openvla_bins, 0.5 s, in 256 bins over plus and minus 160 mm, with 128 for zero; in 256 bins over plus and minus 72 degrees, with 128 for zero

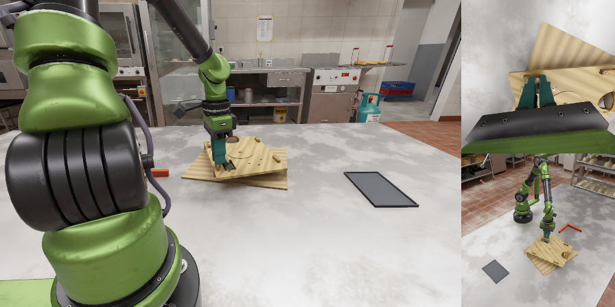R -32 12 574, 2 91 42, -34 -39 86, 11. Camera 314, -1 -90 -43

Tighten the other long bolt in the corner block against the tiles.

125 127 130 127 61 97 31
